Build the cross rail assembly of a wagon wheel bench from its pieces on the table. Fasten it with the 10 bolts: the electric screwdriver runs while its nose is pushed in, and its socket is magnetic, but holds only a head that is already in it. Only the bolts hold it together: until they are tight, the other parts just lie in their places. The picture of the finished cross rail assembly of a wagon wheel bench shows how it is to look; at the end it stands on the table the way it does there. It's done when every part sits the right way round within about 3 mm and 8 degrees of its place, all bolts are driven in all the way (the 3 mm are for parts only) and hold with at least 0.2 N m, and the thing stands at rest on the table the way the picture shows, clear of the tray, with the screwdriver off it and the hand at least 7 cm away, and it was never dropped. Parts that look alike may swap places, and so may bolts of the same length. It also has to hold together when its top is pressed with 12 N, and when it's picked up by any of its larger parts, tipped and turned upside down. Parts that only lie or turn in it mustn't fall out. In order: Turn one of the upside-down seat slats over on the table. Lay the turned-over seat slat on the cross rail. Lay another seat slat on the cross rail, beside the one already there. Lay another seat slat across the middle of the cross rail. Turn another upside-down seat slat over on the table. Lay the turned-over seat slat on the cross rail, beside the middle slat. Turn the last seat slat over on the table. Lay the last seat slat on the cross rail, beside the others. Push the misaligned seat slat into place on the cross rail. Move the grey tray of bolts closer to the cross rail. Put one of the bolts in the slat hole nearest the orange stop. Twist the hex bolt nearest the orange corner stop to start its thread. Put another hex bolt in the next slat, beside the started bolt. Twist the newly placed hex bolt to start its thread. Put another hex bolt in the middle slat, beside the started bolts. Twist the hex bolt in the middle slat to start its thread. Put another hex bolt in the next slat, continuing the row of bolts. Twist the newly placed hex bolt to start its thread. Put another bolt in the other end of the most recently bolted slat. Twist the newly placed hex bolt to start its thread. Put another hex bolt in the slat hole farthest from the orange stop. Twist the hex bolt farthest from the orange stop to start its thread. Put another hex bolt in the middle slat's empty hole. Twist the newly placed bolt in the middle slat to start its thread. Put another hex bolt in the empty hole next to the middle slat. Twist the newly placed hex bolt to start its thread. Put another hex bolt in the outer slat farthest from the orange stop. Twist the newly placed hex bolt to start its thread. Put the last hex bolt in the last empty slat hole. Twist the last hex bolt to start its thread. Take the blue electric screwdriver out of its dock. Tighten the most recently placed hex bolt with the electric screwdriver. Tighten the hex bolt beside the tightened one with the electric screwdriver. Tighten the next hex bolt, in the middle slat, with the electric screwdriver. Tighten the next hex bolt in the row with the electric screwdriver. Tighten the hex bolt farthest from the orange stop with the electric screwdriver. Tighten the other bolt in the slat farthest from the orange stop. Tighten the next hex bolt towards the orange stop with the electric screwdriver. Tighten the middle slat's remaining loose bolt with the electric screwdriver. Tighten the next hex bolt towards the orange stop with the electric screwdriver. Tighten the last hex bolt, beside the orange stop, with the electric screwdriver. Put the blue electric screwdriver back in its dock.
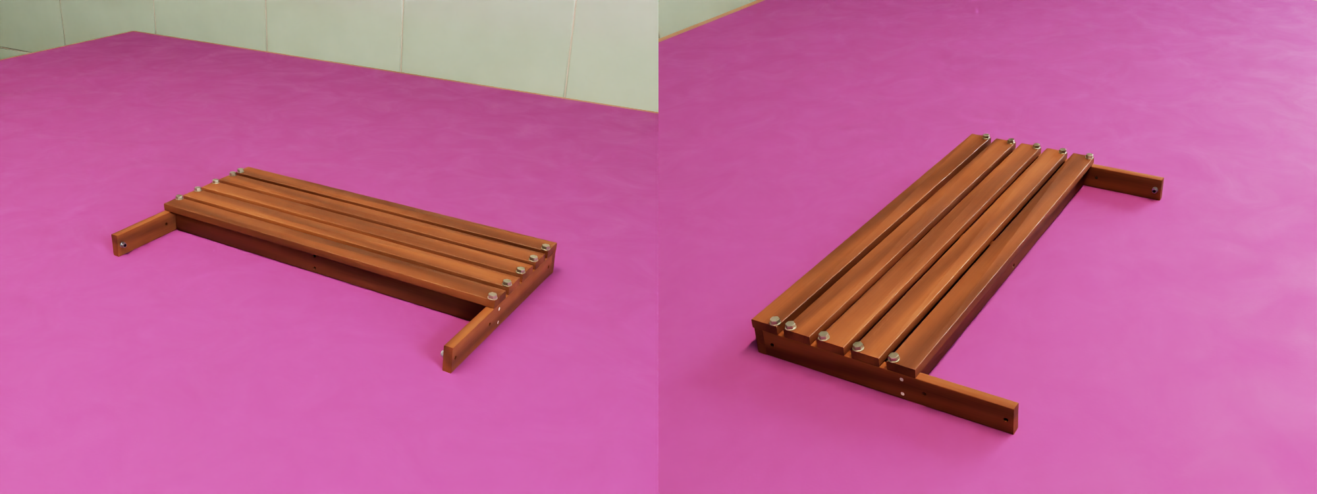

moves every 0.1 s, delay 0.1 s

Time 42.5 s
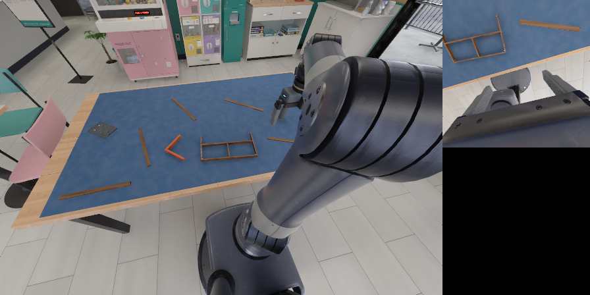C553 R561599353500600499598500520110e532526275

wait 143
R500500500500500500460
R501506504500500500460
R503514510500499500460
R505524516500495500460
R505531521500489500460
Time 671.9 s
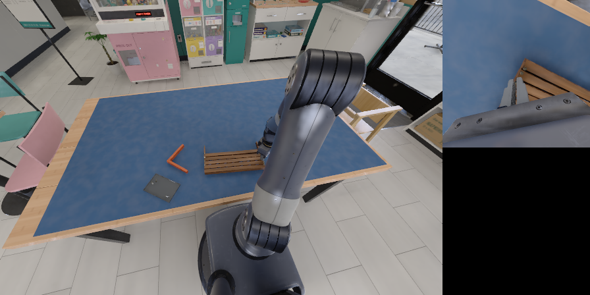C553 R556664355500600500435500424006e544535310

hold
hold
hold
hold
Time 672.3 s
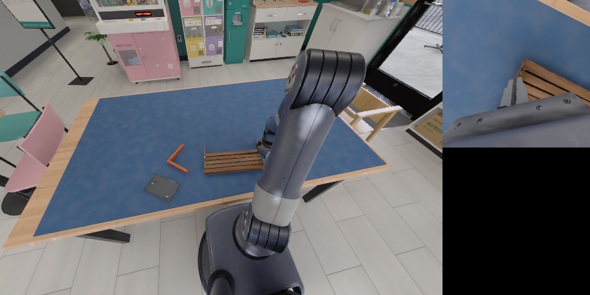C553 R556664355500600500435500424006e544535310

hold
hold
R500500500500507500500
R500501500500518500500
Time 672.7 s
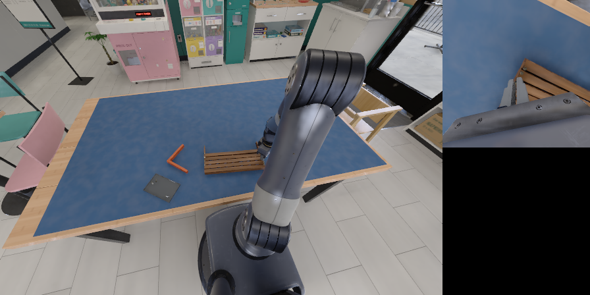C553 R556664355500600500434500425006e544535310

R500502500500532500500
R500501499500544500500
R500500499500547500500
R500500499500539500500
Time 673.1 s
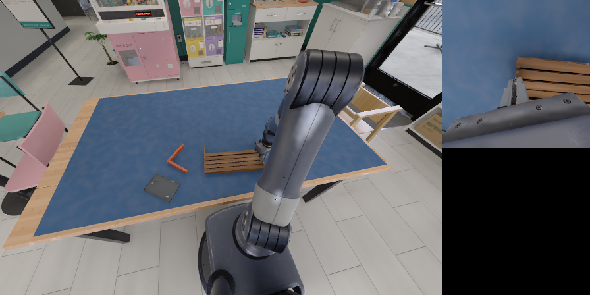C553 R556665356500600500405500470006e544535311

R500500499500526500505
R500500499500513500500
hold
hold
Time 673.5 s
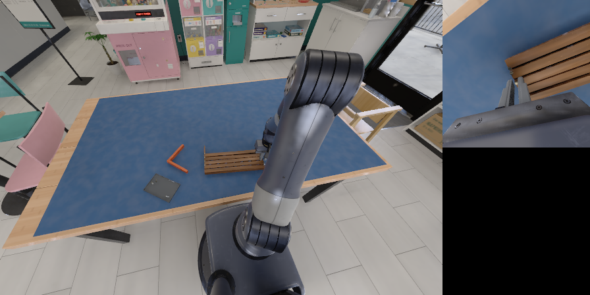C553 R555665355501600500400501502011e544535311

hold
hold
R500497500
R500494500
R498489499
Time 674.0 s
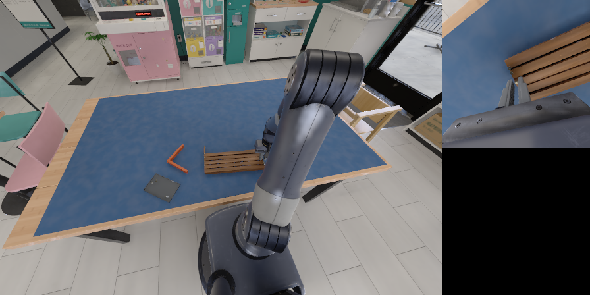C553 R555664355501600500400501502011e544535310

R495483498500499501500
R485481493500493501496
R471483488500484500500
R463489484500473499496
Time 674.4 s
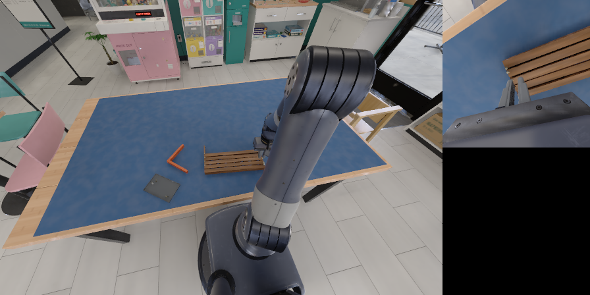C553 R548657352500600500401500490004e539531302

R463495484500463500497
R465499485499457500500
R468500486500457500500
R468501486500457501500
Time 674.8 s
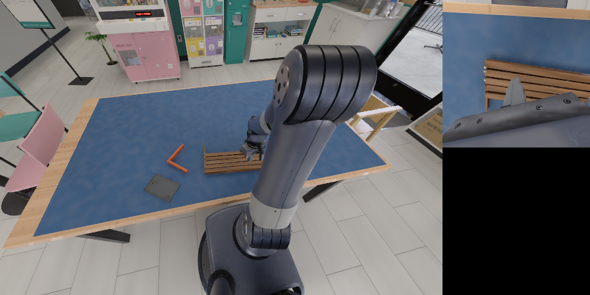C553 R533655346501600500425501434000e533528296

R467502487499457501500
R467502487500457500500
R468502487500457501500
R467502486500457501500
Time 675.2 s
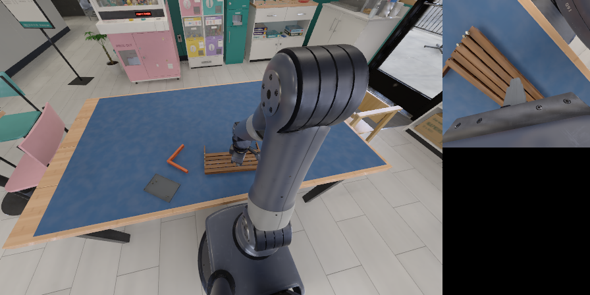C553 R518656340501600500481500402000e528528293

R467501487500457500500
R467500486500456500500
R467500487499456501500
R467501487499457501500
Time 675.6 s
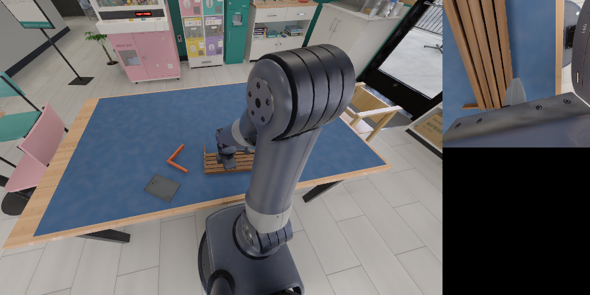C553 R504657334501600500546499411000e523528291

R467502487500457501500
R468502487500458501500
R468502487500458500500
R467502487500456500500
